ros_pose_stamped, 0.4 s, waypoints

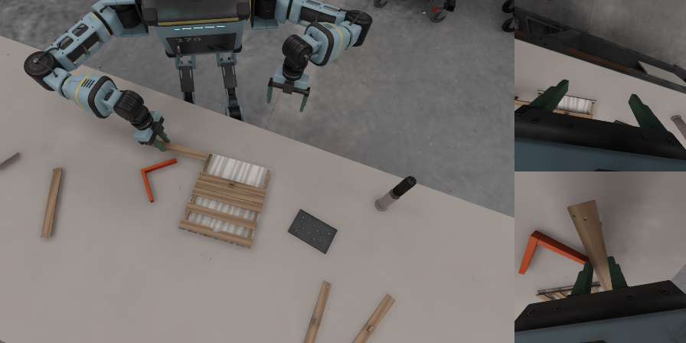R 493 -180 822, 16 30 -94, -92 40 -3, 28. L 442 269 927, 18 -8 -98, 42 91 0, 110. Base. Camera 1105 26 1811, -42 10 -90, 15 99 5
right_pose: {position: {x: 0.4928, y: -0.1799, z: 0.8216}, orientation: {x: -0.543, y: 0.822, z: 0.084, w: 0.152}}
right_gripper: {position: 0.0280}
left_pose: {position: {x: 0.4422, y: 0.2688, z: 0.9275}, orientation: {x: 0.214, y: 0.971, z: -0.021, w: 0.100}}
left_gripper: {position: 0.1100}
base: {forward: 0.0000, left: 0.0000, turn_left: 0.000}

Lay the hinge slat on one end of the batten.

right_pose: {position: {x: 0.5356, y: -0.0413, z: 0.8236}, orientation: {x: -0.543, y: 0.821, z: 0.082, w: 0.157}}
right_gripper: {position: 0.0004}
left_pose: {position: {x: 0.4422, y: 0.2689, z: 0.9274}, orientation: {x: 0.214, y: 0.971, z: -0.021, w: 0.100}}
base: {forward: 0.0001, left: 0.0002, turn_left: 0.000}
